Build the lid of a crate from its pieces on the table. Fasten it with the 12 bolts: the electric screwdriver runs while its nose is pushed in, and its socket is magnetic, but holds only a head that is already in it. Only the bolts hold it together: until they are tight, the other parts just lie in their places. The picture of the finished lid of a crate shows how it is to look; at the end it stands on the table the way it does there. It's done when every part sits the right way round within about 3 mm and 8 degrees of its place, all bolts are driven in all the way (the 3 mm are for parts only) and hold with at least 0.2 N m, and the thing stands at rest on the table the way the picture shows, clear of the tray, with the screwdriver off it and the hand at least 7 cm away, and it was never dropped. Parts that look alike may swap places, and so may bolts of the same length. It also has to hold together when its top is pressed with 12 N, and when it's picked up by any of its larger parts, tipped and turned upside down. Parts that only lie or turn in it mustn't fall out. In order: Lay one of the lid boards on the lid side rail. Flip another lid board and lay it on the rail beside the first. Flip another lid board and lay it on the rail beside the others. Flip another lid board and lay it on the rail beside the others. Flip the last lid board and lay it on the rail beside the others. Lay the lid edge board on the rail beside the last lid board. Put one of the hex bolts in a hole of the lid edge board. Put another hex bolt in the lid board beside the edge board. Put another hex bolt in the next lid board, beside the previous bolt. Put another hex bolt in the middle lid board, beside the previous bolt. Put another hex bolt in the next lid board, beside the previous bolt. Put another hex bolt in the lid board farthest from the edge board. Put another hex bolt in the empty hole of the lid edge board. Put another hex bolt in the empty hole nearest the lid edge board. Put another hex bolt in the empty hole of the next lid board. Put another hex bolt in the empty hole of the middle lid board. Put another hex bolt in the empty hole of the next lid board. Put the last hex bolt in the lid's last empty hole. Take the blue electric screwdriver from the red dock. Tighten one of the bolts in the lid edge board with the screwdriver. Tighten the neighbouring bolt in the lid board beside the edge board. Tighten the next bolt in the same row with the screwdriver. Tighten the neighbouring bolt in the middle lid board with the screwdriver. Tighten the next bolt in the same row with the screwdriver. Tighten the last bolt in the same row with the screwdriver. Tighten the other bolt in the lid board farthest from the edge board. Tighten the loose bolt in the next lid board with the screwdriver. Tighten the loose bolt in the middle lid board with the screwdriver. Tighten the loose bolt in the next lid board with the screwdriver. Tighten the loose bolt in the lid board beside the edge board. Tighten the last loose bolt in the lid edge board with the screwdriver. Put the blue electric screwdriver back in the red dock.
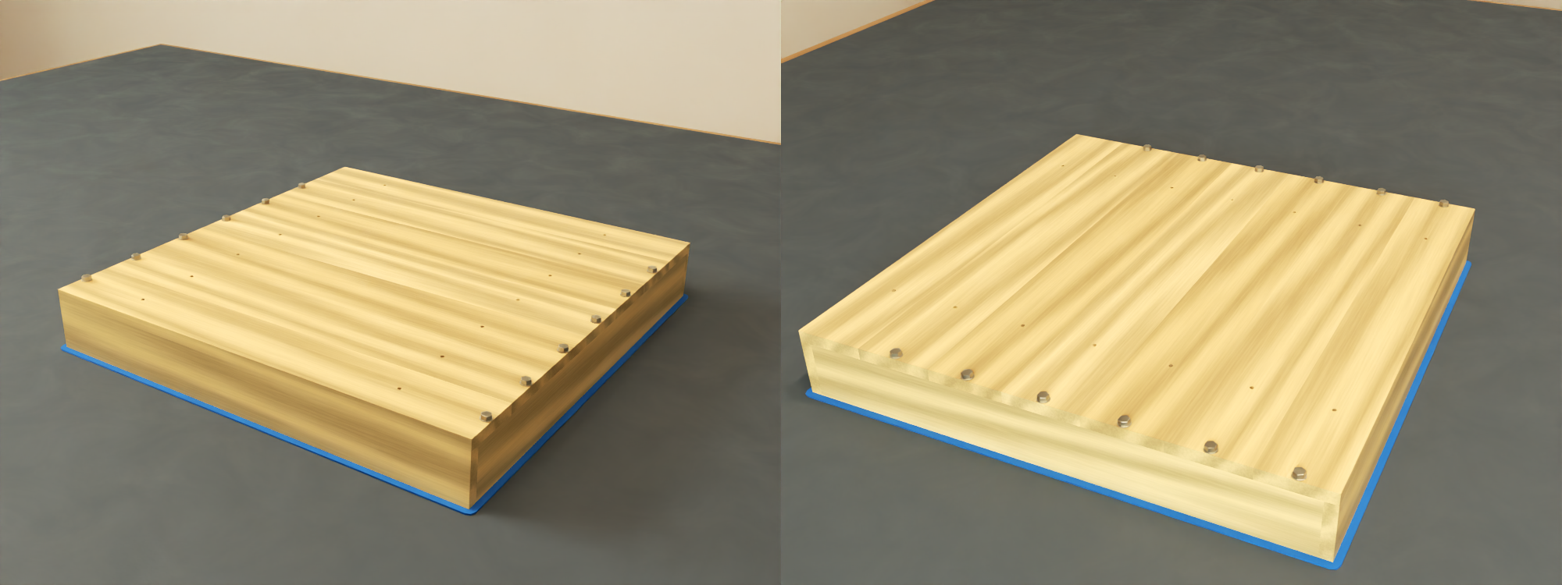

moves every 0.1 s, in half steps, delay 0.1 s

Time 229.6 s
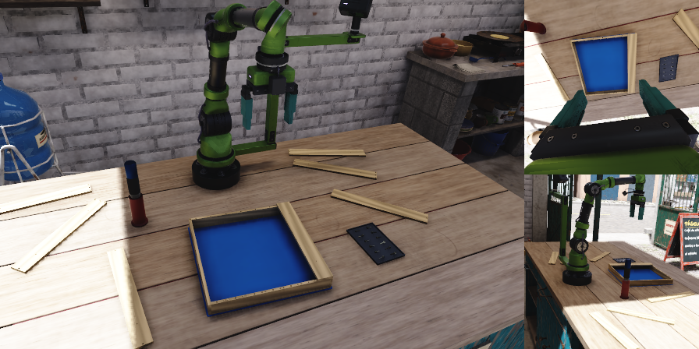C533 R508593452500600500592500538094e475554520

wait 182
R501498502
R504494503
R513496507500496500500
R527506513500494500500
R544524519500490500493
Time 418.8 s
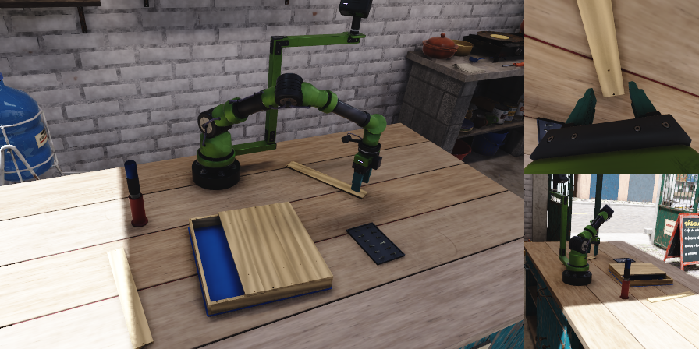C533 R592677515499600500561500579060e523589497

R506508494
R502504499
hold
hold
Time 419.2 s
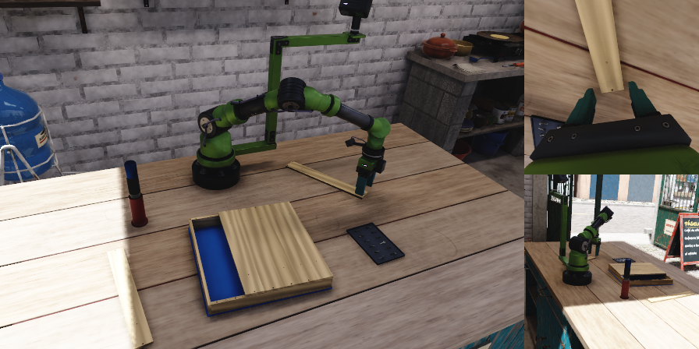C533 R595678513500600500561500579060e525591497

hold
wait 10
R500504500
R498512501
R498520501
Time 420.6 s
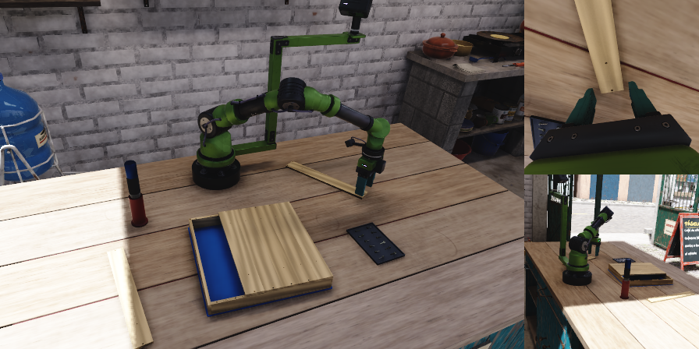C533 R595679513500600500561500579060e525591497

R500524500
R501522502
R500516500
R500508500
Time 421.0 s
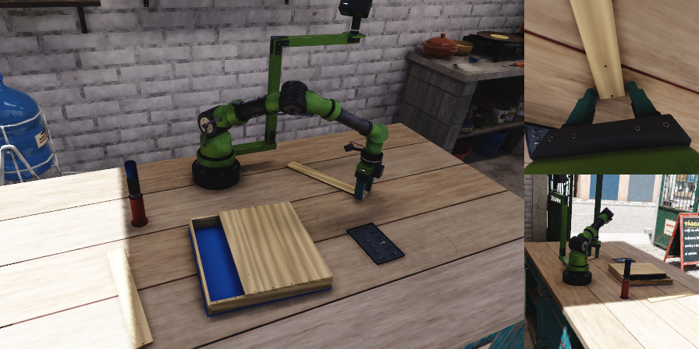C533 R595684513500600500561500579060e526593497

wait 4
R500500500500500500497
R500500500500500500496
R500500500500500500509
R500500500500500500497
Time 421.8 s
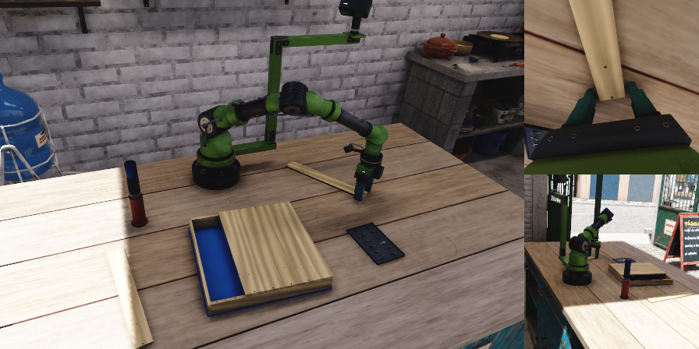C533 R595684513500600500561500579059e526594497

R500500500500500500497
R500500500500500500497
hold
R500500500500500500497
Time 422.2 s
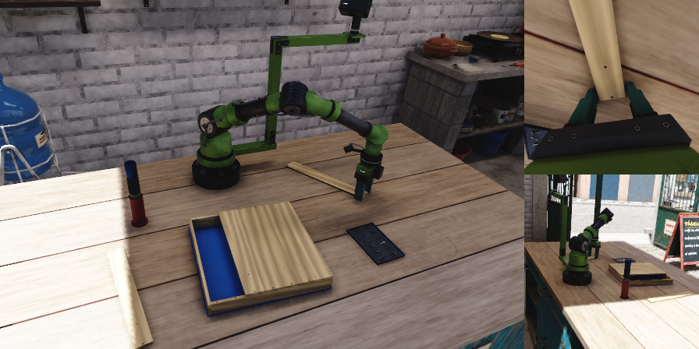C533 R595684513500600500561500579053e526594497

R500500500500500500497
hold
hold
R500500500500500500497
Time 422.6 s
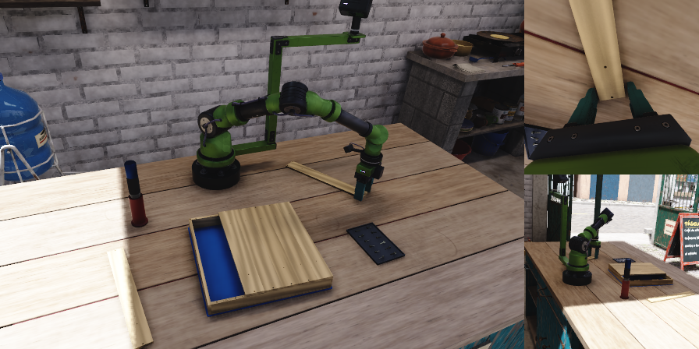C533 R595684513500600500561500579049e526594497

R500500500500500500497
hold
hold
R500500500500500500497
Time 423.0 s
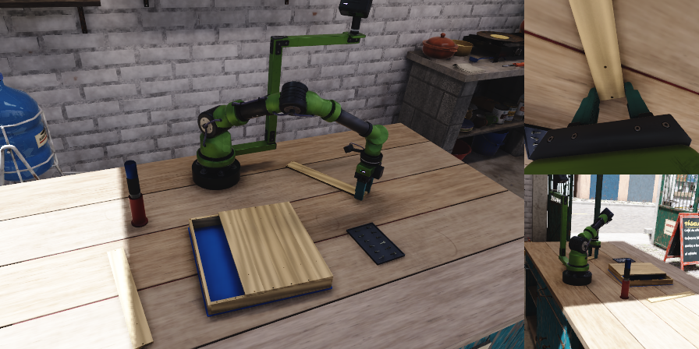C533 R595684513500600500561500579050e526594497

hold
hold
R500500500500500500497
hold
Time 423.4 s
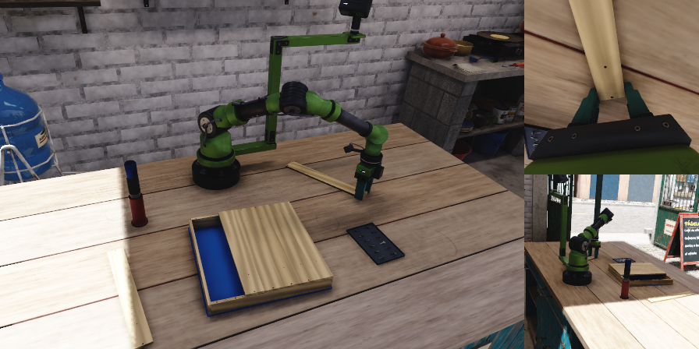C533 R595684513500600500561500579045e526594497

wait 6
R500498500
R499490498
R499476498
R498456496500502500500
R496436493500504500500
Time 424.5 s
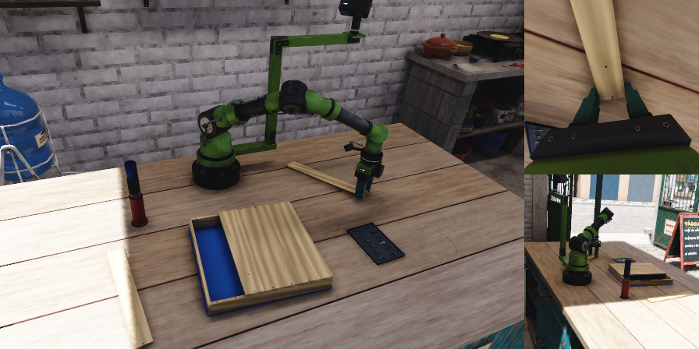C533 R594681513500600500561500579045e525591497

R491422487500506500500e472464499
R487414480500510500500
R480414472500512500500
R477414465501514502500
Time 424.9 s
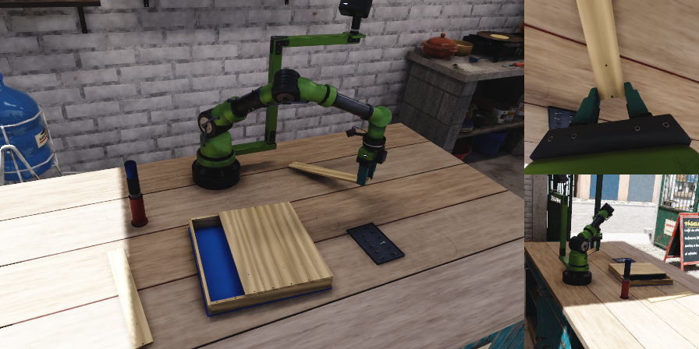C533 R593666510500600500565500576045e519584497

R473416462501518502500
R471416463500518500500
R471418463500518500500
R472420460499518503500e466474504
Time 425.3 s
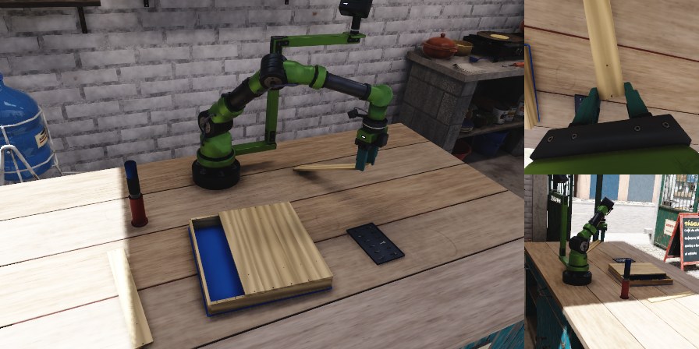C533 R587647503500600500574500568045e510575498

R470422457499520503500
R470426457500520500500
R470430457500520500500
R470434457500520500500
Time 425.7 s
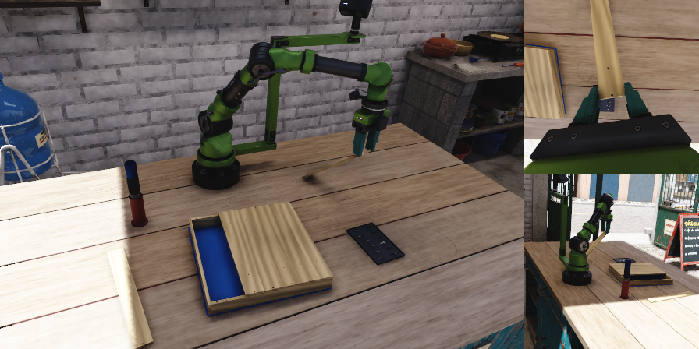C533 R581630494500600500583500556045e503569500

R470440457500518500500
R471448459501518502500
R473456462501518502500
R475464466498516501500
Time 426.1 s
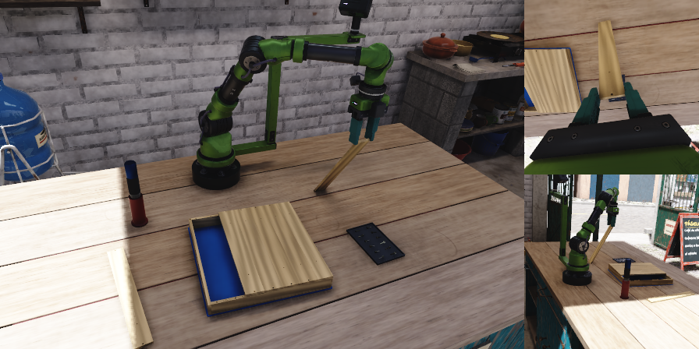C533 R574617484500600500590500544045e498566501

R477470469498514501500
R478474471500514500500
R474478464500516500500
R471480454500520500500
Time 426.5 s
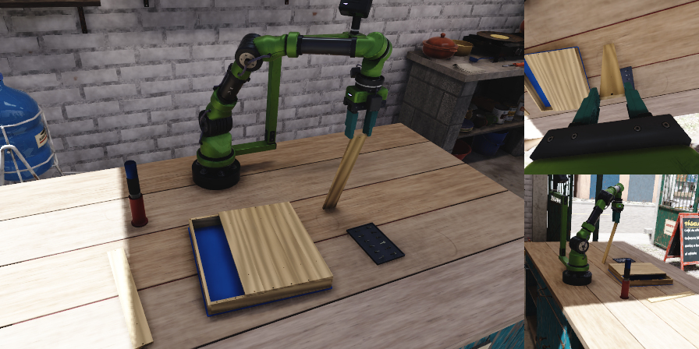C533 R569610477500600500594500533045e496565502

R467482452500522500500
R468486453500522500500
R474492464500518500500
R483498477500510500500
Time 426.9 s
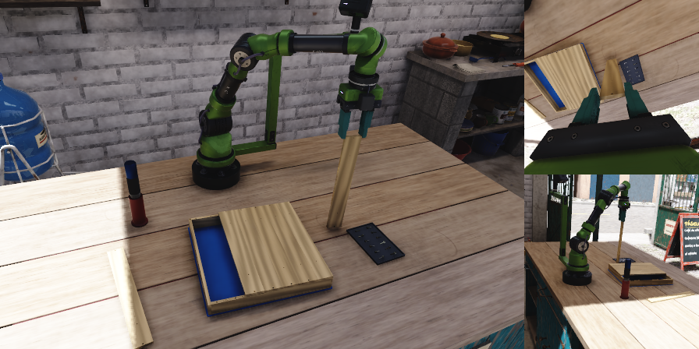C533 R562606467500600500598500518045e493565500

R493500490
R498500496499502503500
hold
R501500502500500500500
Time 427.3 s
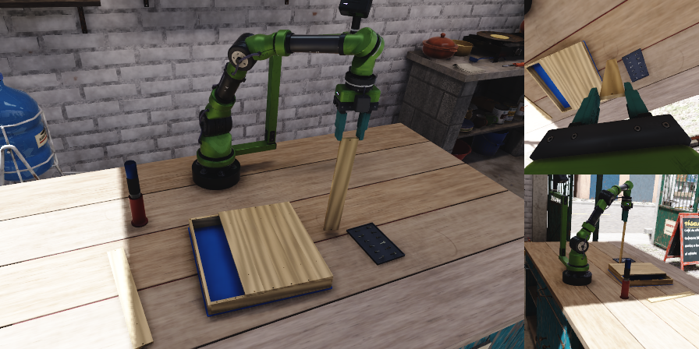C533 R560605464500600500599500513045e493565500

hold
hold
hold
R500500500497500499490
R499500503495500498490
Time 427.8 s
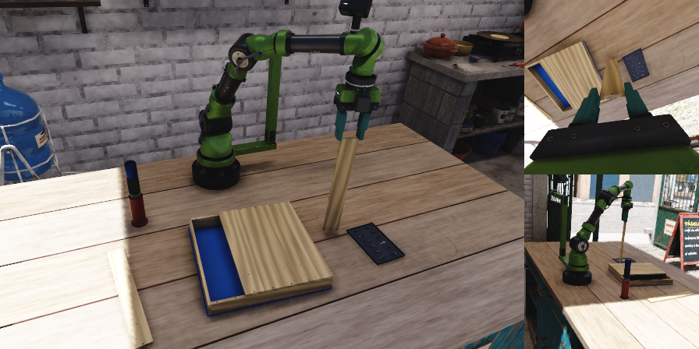C533 R560605464500600500599500513045e493565500

R500502504487500498490e482488512
R499504507476500497500
R497506511466500496500
R497510515459500495500
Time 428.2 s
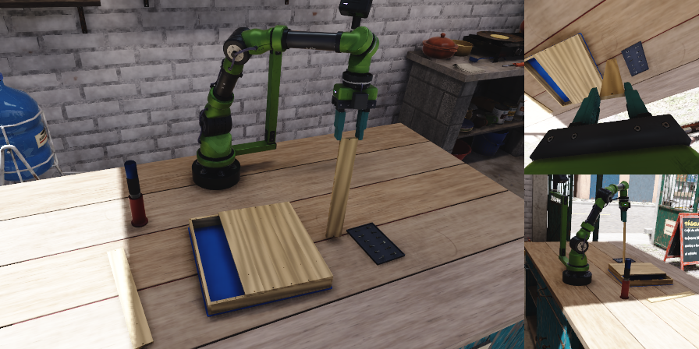C533 R560606466502599486599500513045e489562503

R497514524459500495500
R496518539466500496500
R492524554476500497500
R490532566486500499500
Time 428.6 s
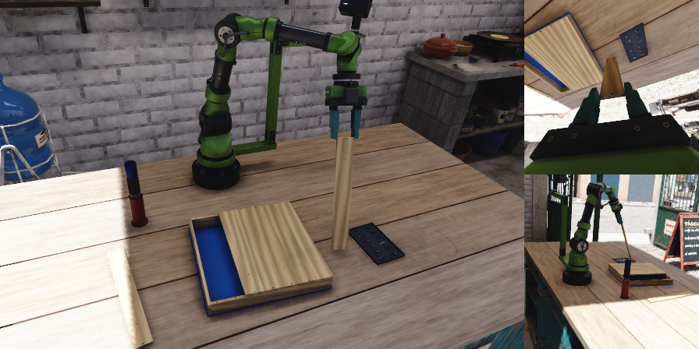C533 R559610472505591459599500513045e482556517

R489536578
R489536585505500502500
R487540586513500502500
R488548588517500502500
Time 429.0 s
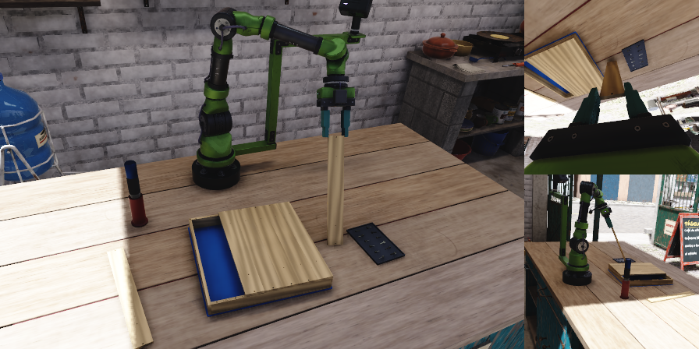C533 R556618489505590457599500513045e478553527

R489554585520500503500
R490558580520500503500
R492564574520500503500
R492570570522500502500
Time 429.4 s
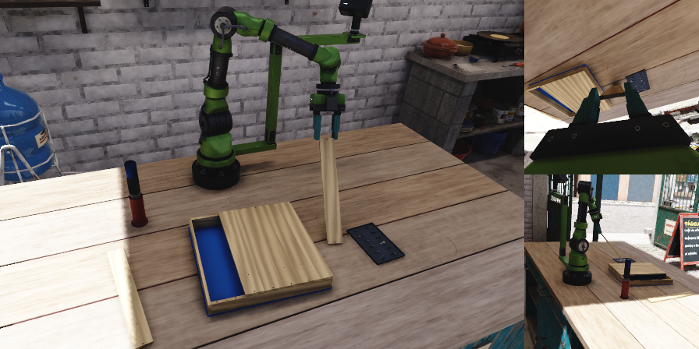C533 R554632509503596471599500513045e478553530

R492574566522500502500
R493578560520500503500
R496580552520500503500
R495582546519500501500e541516449
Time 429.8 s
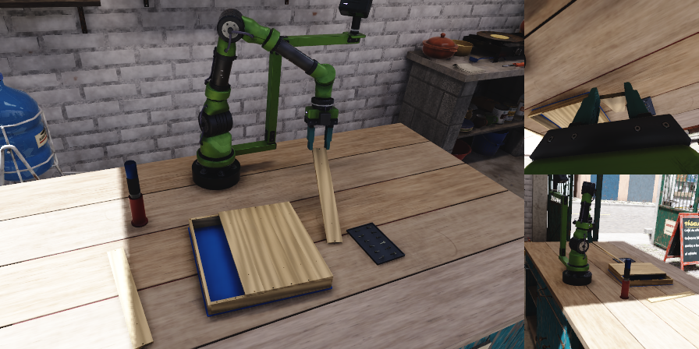C533 R553647521502599484599501513045e481554526

R495584541519500501500
R496584534517500502500
R496580527513500502500
R496570518509500500500
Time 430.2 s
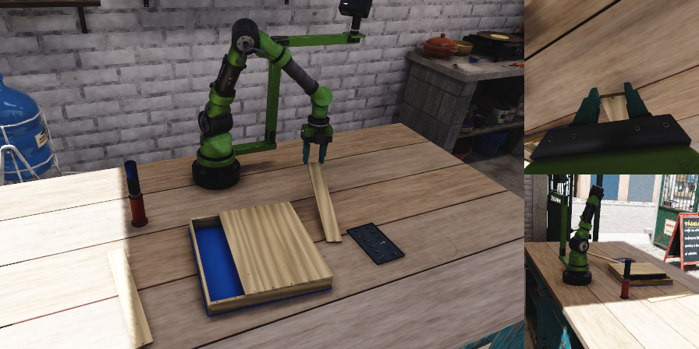C533 R552665529500600496599501513045e492559515

R496560514506500499500
R496550509504500500500
R498542505
R499532503
